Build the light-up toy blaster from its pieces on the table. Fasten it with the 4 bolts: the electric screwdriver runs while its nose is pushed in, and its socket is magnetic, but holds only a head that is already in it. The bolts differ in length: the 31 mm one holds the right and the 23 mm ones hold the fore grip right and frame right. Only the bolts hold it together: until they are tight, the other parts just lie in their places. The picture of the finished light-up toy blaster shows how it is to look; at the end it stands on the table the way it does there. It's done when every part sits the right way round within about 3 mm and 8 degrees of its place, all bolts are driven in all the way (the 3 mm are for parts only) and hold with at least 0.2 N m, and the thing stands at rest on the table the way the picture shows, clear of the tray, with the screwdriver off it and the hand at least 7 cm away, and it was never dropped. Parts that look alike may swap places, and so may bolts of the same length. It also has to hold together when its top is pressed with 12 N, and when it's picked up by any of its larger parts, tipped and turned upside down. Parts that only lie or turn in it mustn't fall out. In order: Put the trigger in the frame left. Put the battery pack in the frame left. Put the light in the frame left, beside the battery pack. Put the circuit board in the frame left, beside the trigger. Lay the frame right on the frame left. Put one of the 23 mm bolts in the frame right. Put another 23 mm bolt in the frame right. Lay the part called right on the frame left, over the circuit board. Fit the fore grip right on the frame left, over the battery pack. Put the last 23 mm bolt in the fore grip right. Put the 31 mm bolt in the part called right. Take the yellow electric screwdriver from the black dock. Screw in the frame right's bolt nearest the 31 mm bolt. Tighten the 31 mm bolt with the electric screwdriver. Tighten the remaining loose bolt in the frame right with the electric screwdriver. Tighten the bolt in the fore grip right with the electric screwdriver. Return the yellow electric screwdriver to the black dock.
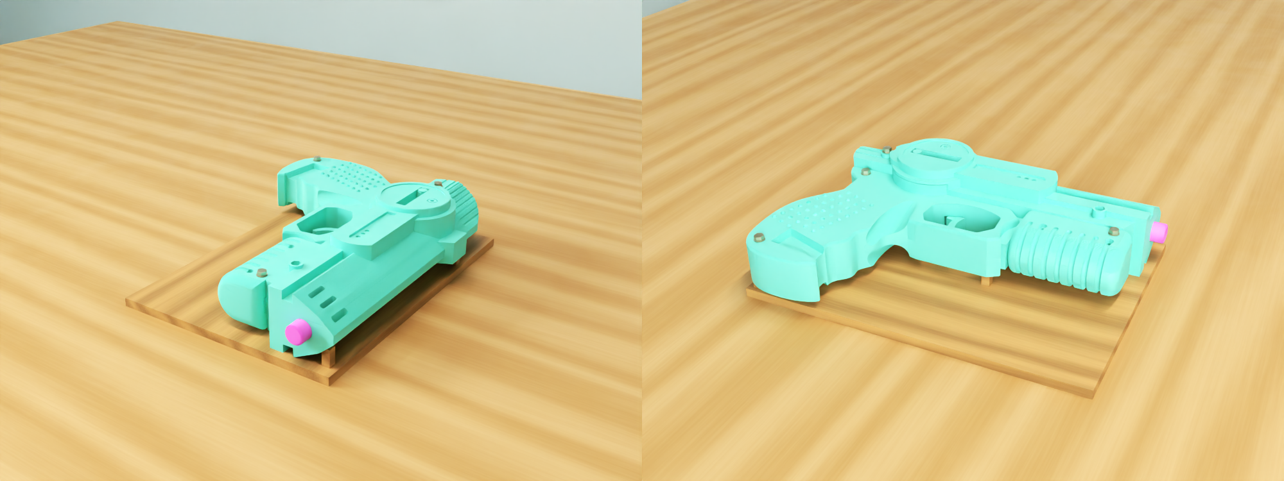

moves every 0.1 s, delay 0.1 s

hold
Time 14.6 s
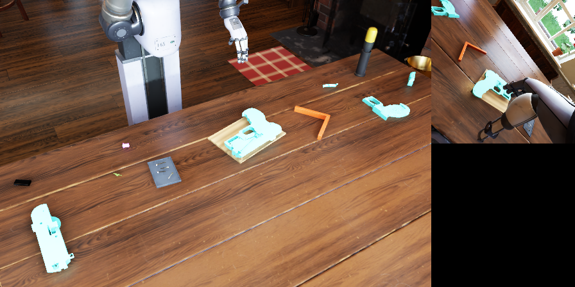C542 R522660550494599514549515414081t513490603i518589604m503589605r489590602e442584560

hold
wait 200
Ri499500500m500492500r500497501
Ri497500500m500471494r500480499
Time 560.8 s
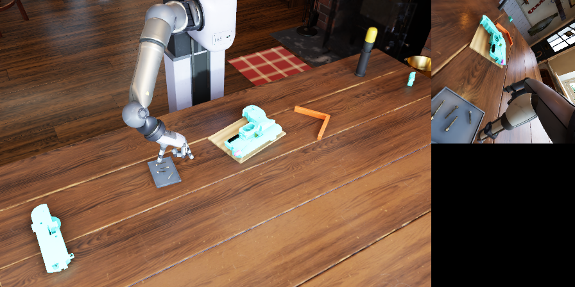C542 R473700460502600494598499518060t513489603i513586605m506537562r492534555e464617518

hold
hold
hold
hold
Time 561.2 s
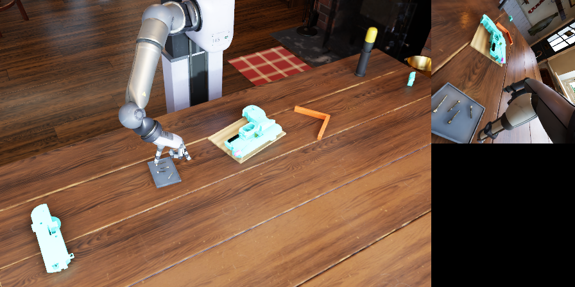C542 R472700459502600493598499519060t513489603i513586605m506537562r492534555e462617516

hold
hold
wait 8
Rt500501500i500499500
R497499499500502500500t500508501i500493497
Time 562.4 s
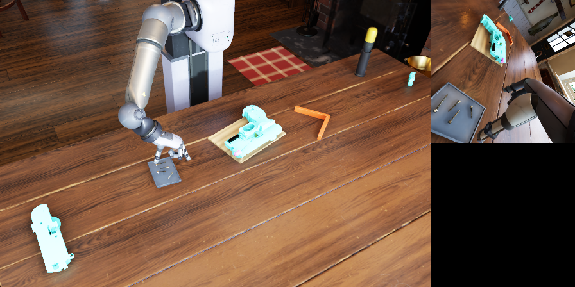C542 R472700459502600494598499519059t513489603i513586605m506537562r492534555e462617516

R491500496501505500500t500511498i500489491
R484501491502509500500t500514492i500490489
R479503486503512500500t500513487i500491489
R479507485504513500500t500511489i500490494
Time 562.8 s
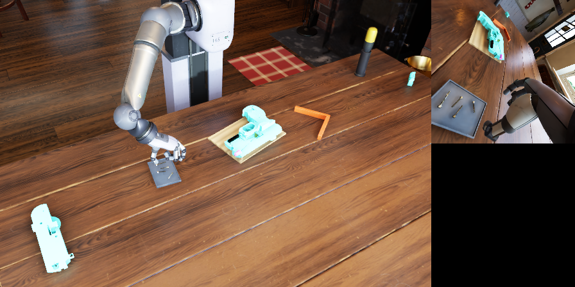C542 R468700457502600495599499511038t513504599i513572596m506537562r492534555e460619515

R482511487503512500500t500510494i500490497
R488514491502508500500t501510498i501491499
R494515496t501512499i501488499
R499512499i501494500
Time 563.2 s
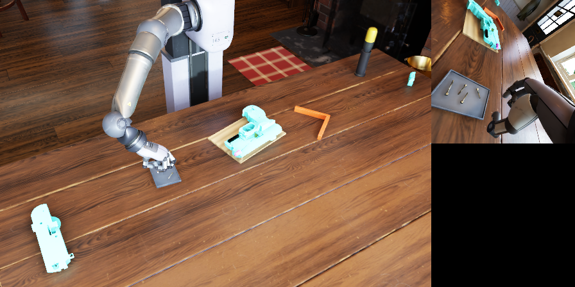C542 R462705452501600499600499499019t514517591i514559592m506537562r492534555e457627513

Ri501495500
Rt500504500i500497500
Rt500497500i500498499
R500499501t500499499i501494498m500500499r500500499
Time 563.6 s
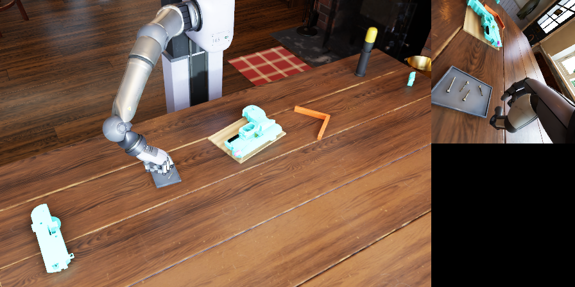C542 R462707452501600499600499498007t514525591i515552592m506537562r492534555e457630513

Rt501504497i502491496m500500497r500500497
Rt501508496i502490495
Rt501508497i501494497m500500497r500500498
Rt501506499i500498500m500500497r500500498
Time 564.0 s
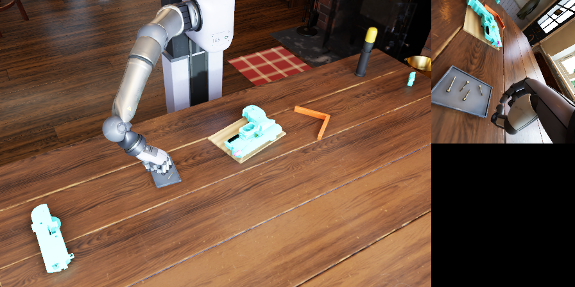C542 R462707452501600499600499498000t515529587i517543587m506537559r492534553e457630513

Rt499498503i498509505m500499503r500500503
hold
hold
hold
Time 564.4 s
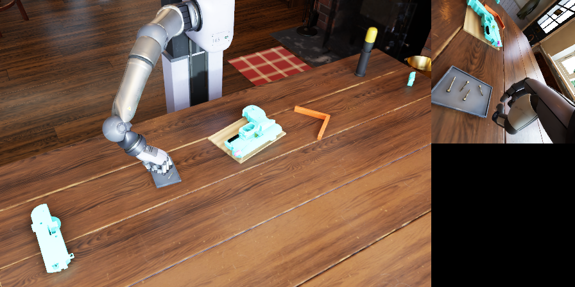C542 R462707452501600499600499498001t514529590i515550591m506536561r492534555e457630513

Rt500499501
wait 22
R500499501500502500500
R499499502500506500500
R498499504500510501500
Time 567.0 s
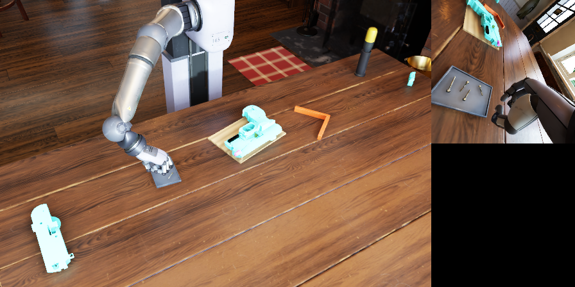C542 R462707452501600499600499497003t514528591i515551592m506536562r492534555e457629513

R497499506500514501500
R496500507500517500500
R495500507500520500500e495479508
R494500507500521500500
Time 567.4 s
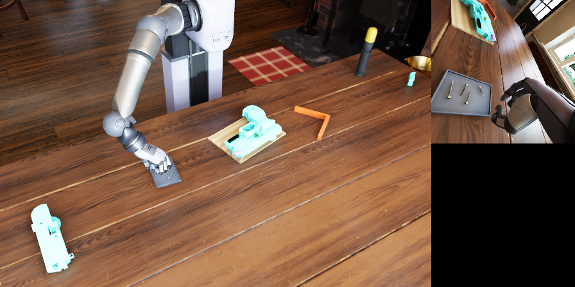C542 R461708453501600499598499479003t514528591i515551592m506536562r492534555e457624514

R494499507500522500500
R494500507500522500500
R494500507500522500500
R494501507500522500500
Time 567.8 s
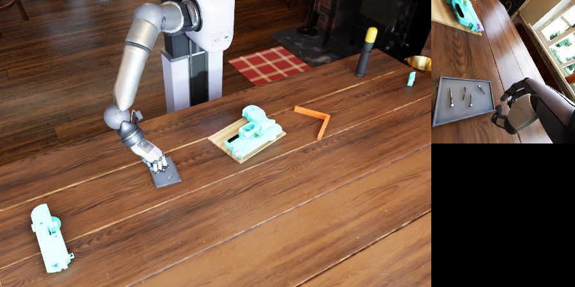C542 R458708455501600499589499454003t514528591i515551592m506536562r492534555e455617517

R495501507500522501500
R495501507500522501500e495485509
R495500507500522501500
R494500507500522500500
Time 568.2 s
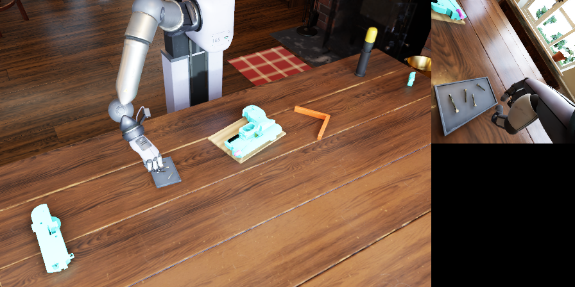C542 R456709457500600499573499431003t514528591i515551592m506536562r492534555e455611520

R493501507500522500500
R493501507499522500500
R494501507499522500500
R494501508500522500500
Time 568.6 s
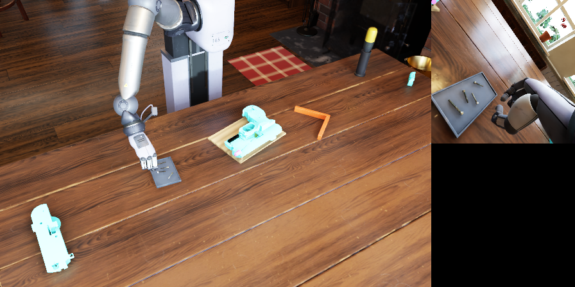C542 R454709459500600498551499414003t514528591i515551592m506536562r492534555e452607523

R494500507500522500500
R494500508501521500500
R495501508501520500500
R496501507501518501500
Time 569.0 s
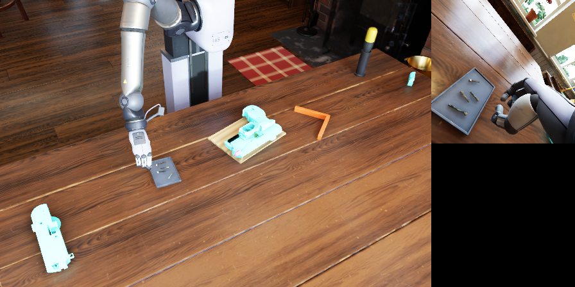C542 R451710461499600499527499404003t514528591i515551592m506536562r492534555e448604526

R497500505500515501500
R497499503499513500500
R498500503499510500500
R498500502499507500500
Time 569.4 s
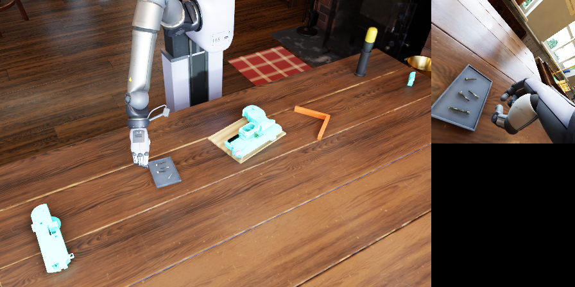C542 R450710463499600499508499400003t514528591i515551592m506536562r492534555e458603525

hold
hold
hold
hold
R501499501
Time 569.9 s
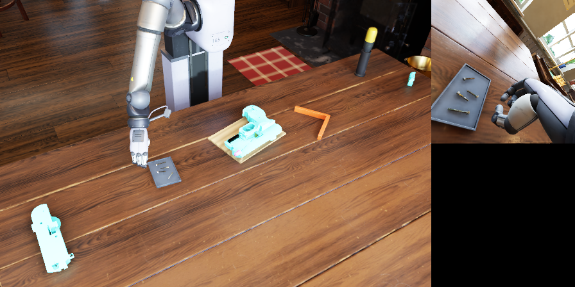C542 R449710463499600499504499400003t514528591i515551592m506536562r492534555e462603524

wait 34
R501499501
R505502501500497500500
R511506501501494500500
R517510501501491500500
R520512501500489500500
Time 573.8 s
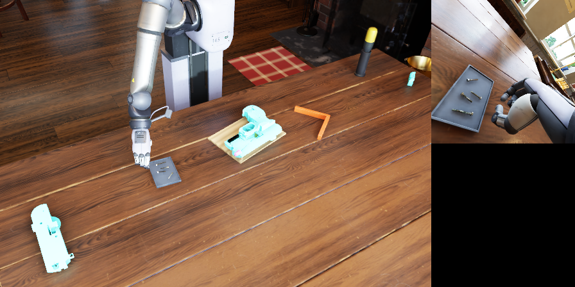C542 R452711463499600499508499400003t514528591i515551592m506536562r492534555e462603524

R519512500500489500500
R516511500499490500500
R512509500500493500500
R510509501500494500500
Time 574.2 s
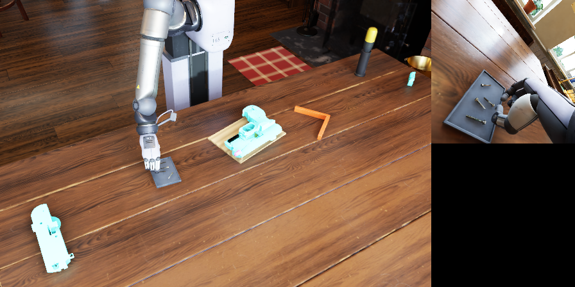C542 R458716463499600499521499402003t514528591i515551592m506536562r492534555e463607522

R507508501
R504507501
R501504501
hold
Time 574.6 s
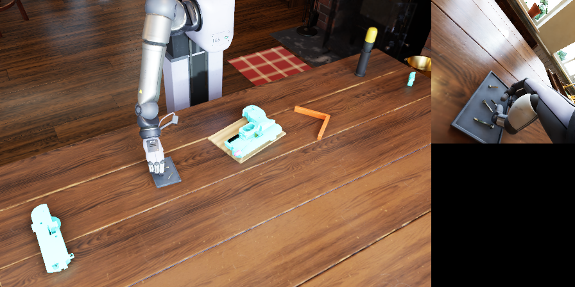C542 R460719463499600499525499403003t514528591i515551592m506536562r492534555e464609520

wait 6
R501500500
R501501500
R501502501
R501502501
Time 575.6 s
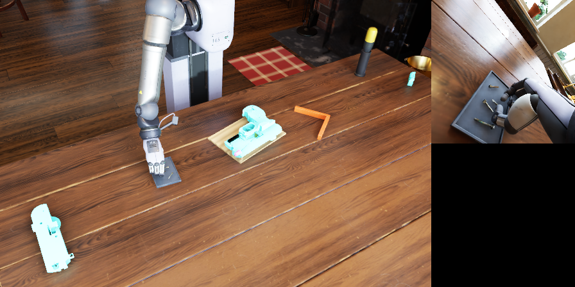C542 R460720463499600499525499403003t514528591i515551592m506536562r492534555e464610519

R500502501
R500502501
R500502501
R500502501
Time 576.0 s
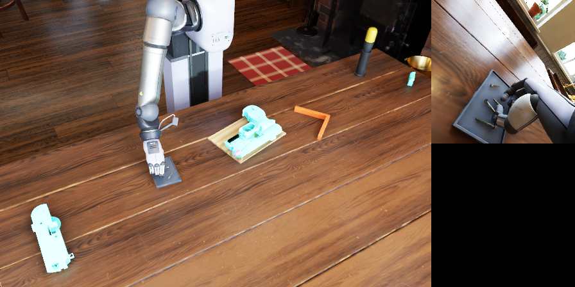C542 R460721463499600499525499403003t514528591i515551592m506536562r492534555e465611519

R500502501
R500503501
R500499501
hold
hold
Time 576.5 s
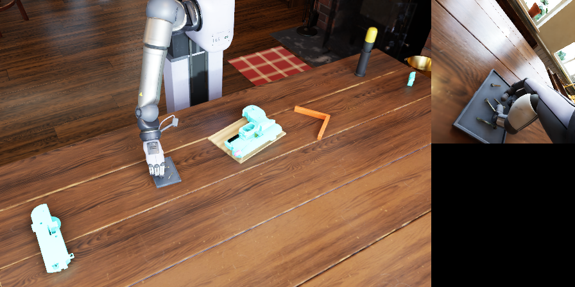C542 R460721463499600499525499403003t514528590i515551591m506536562r492534555e465611519

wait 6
R501500500i500500501
R501500498
R502500497499499500500
R502500497
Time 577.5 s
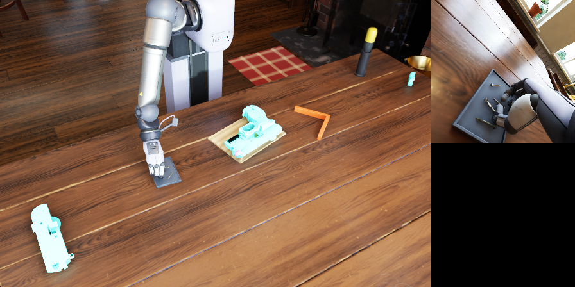C542 R460721463499600499525499403003t514528591i515550592m506536562r492534555e465611519

R502499497i499502501
R502500497
R502500496
R502500496
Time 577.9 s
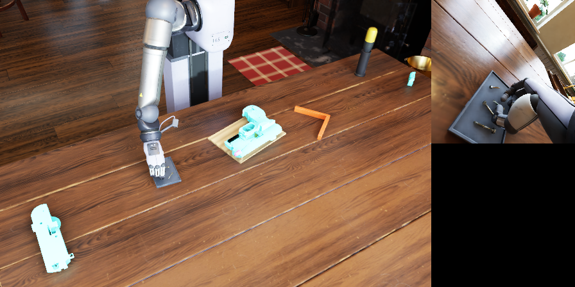C542 R460721461499600498526498403003t514528591i515550592m506536562r492534555e464612518

hold
Ri499502501
hold
hold
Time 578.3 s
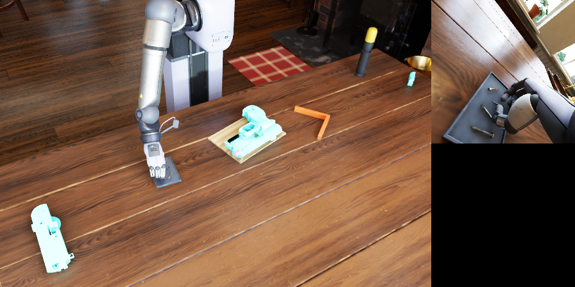C542 R461721460499600498526498403003t514528591i515550592m506536562r492534555e464612518

hold
hold
hold
Ri499502501
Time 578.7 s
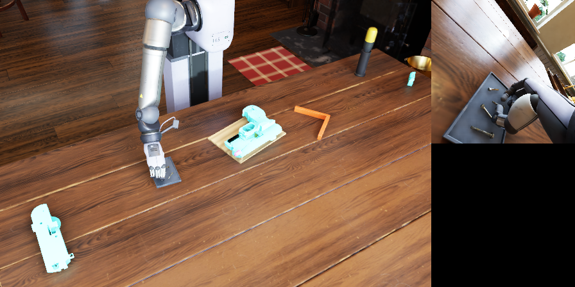C542 R461721460499600498526498403003t514528591i515551592m506536562r492534555e464612518

hold
R500501500
hold
R501502501
